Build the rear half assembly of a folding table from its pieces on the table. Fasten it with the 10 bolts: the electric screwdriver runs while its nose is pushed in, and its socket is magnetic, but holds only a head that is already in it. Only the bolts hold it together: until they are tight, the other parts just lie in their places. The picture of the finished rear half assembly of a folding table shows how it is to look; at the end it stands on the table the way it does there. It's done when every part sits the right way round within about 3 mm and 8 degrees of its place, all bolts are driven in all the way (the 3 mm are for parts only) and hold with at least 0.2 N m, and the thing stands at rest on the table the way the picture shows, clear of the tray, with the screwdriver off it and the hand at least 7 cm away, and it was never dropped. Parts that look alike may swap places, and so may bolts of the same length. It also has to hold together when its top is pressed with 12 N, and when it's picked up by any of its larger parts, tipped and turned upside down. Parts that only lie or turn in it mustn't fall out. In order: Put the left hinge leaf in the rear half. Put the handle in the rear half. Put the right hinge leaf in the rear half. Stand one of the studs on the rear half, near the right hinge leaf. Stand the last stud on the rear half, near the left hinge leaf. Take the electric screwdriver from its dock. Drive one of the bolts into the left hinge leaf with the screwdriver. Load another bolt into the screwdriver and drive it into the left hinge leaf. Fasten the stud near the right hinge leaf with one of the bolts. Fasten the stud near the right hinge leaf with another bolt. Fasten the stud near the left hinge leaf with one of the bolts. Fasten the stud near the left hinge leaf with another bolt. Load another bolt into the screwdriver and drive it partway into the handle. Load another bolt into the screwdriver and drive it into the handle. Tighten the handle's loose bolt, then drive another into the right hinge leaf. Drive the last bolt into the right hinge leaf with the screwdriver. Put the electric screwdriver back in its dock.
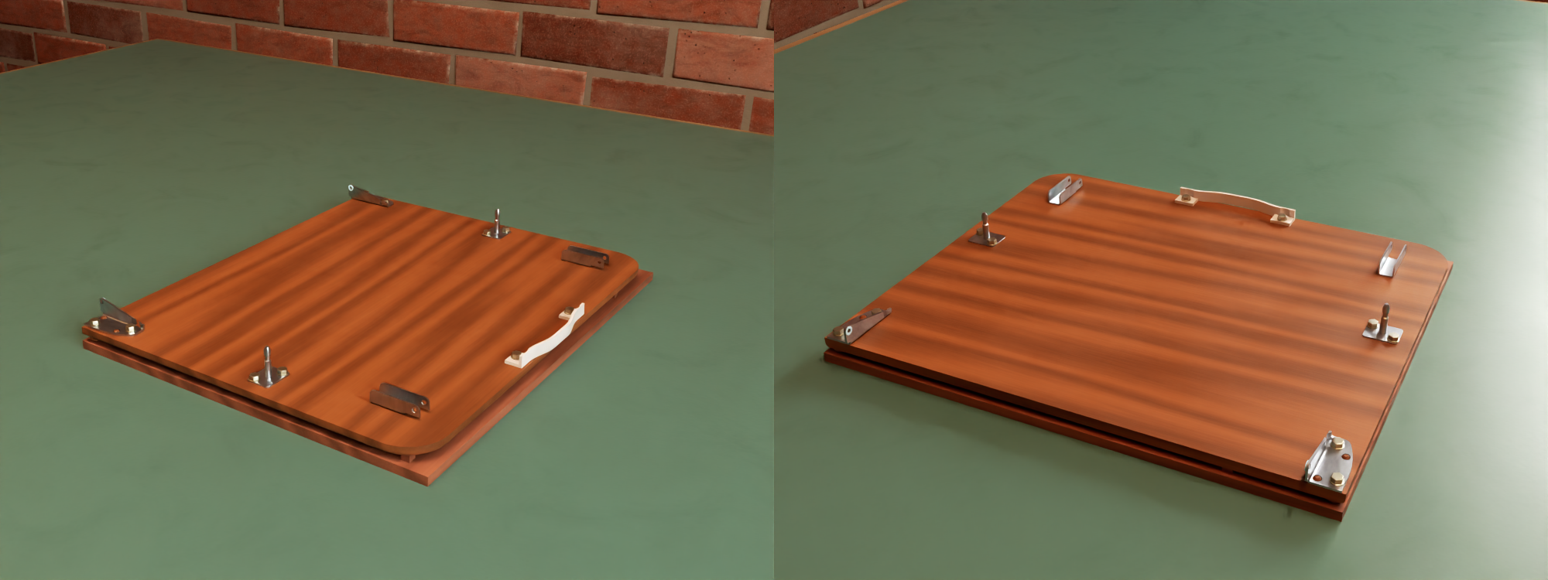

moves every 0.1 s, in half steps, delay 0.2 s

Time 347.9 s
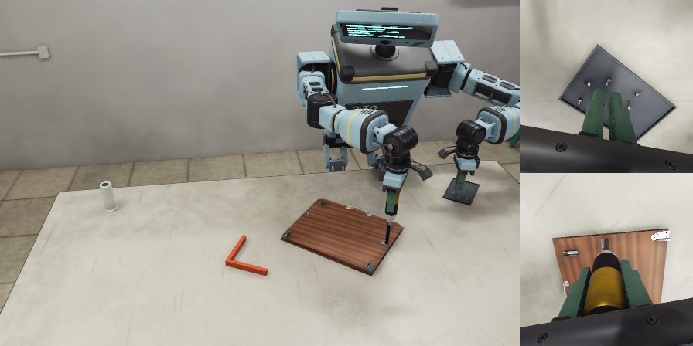C531 R588707540501600500456501410035e542656602 L667738611500600500514500599009e734678649

hold
hold
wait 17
L499510498500504500500
R500506500 L497522499500506500500
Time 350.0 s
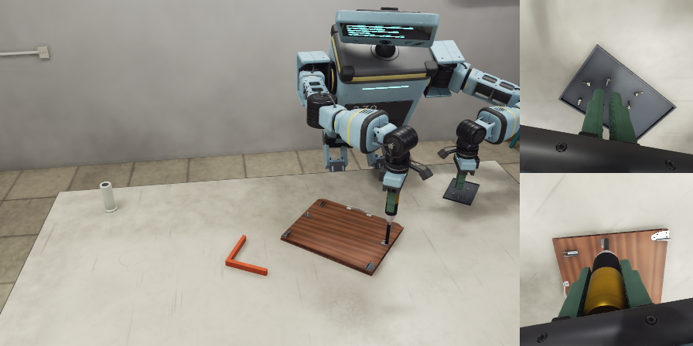C531 R588707540501600500456500410035e541656602 L667738611500600500515500599009e734678649

R500510500 L497526499499506498500
R500512500 L500522500499506498500
R500512500 L503516501
L502512499
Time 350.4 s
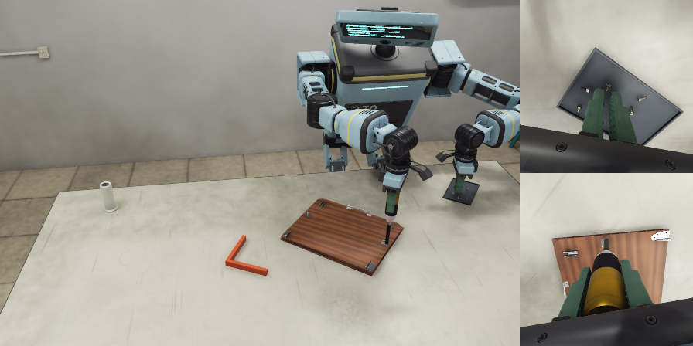C531 R588707540501600500456500410035e542656602 L666743611500600500519500598009e733680649

R501512502 L502510499
L500508500
L499506498
R500510500
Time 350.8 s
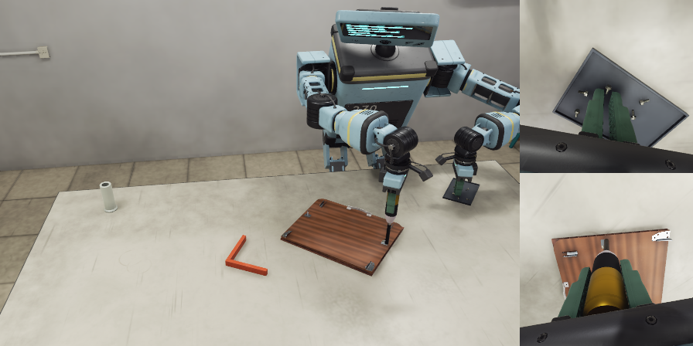C531 R588708541500600500456500410035e541656602 L667745611500600500519500598009e733681649

hold
L500500500500500500492
hold
R501510502
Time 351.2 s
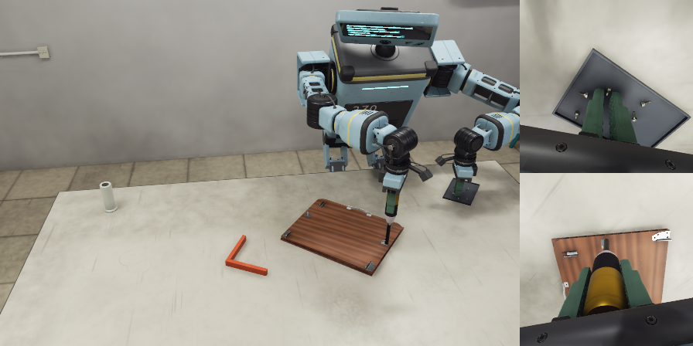C531 R588708540501600500456500410035e541656602 L667745611500600500519500598008e733681649

hold
hold
hold
hold
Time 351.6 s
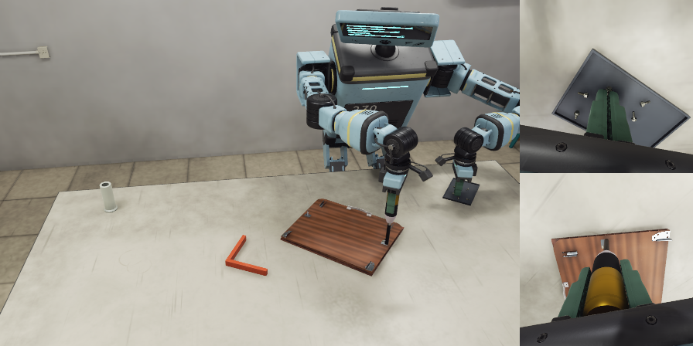C531 R588708541500600500456500410035e541656602 L667745611500600500519500598002e733681649

hold
R500510500
hold
hold
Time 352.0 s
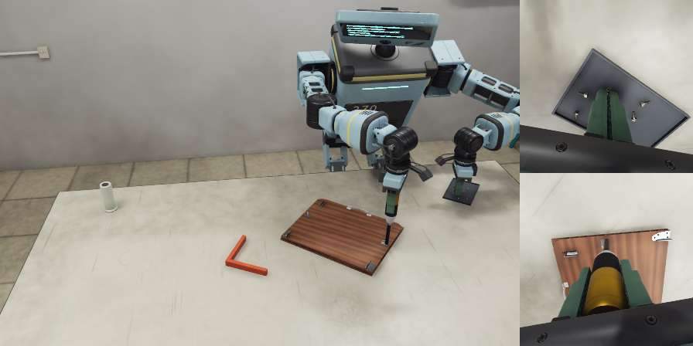C531 R588708541500600500456500410035e541656602 L667745611500600500519500598002e733681649

R500510500
R501512502
R501510502
hold
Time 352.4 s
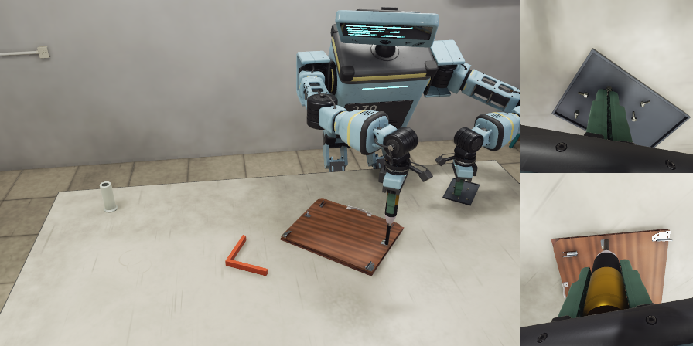C531 R588708541500600500456500410035e541656602 L667745611500600500519500598002e733681649

hold
R500510500
hold
hold
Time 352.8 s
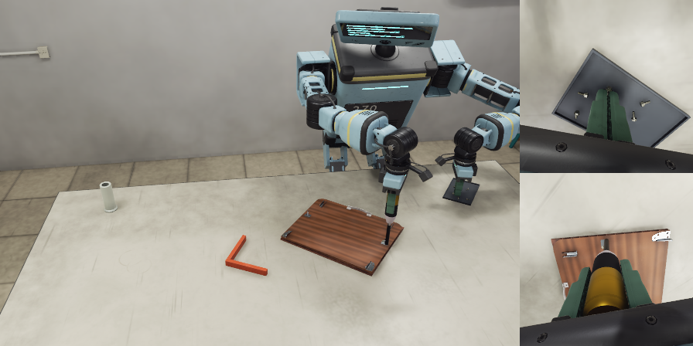C531 R588708541500600500456500410035e541656602 L667745611500600500519500598002e733681649

R500510500
hold
hold
hold
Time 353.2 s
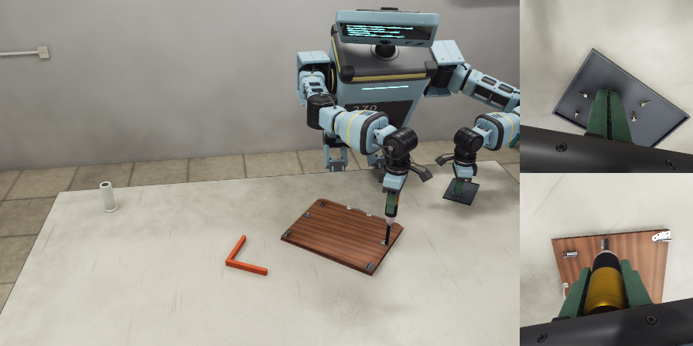C531 R588708540501600500456500410035e542657602 L667745611500600500519500598002e733681649

R500510500
R501512502
hold
R500510500
